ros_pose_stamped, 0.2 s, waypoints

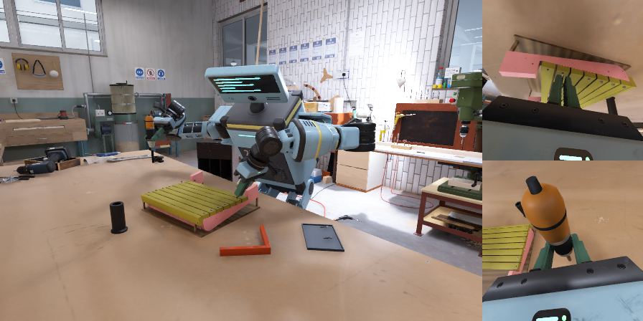R 514 -328 987, 81 10 -57, 12 -99 0, 35. L 552 196 853, 0 -51 -86, 100 -2 2, 6. Base. Camera 1240 719 1153, -78 -59 -22, -60 80 0
right_pose: {position: {x: 0.5136, y: -0.3281, z: 0.9873}, orientation: {x: -0.885, y: -0.054, z: -0.462, w: 0.030}}
right_gripper: {position: 0.0345}
left_pose: {position: {x: 0.5523, y: 0.1960, z: 0.8532}, orientation: {x: 0.690, y: 0.674, z: -0.184, w: 0.192}}
left_gripper: {position: 0.0059}
base: {forward: 0.0000, left: 0.0000, turn_left: 0.000}

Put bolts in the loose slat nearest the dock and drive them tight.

right_pose: {position: {x: 0.5132, y: -0.3280, z: 0.9883}, orientation: {x: -0.884, y: -0.053, z: -0.463, w: 0.030}}
right_gripper: {position: 0.0000}
left_pose: {position: {x: 0.5510, y: 0.1962, z: 0.8495}, orientation: {x: 0.689, y: 0.675, z: -0.184, w: 0.190}}
left_gripper: {position: 0.0002}
base: {forward: -0.0007, left: -0.0002, turn_left: -0.001}
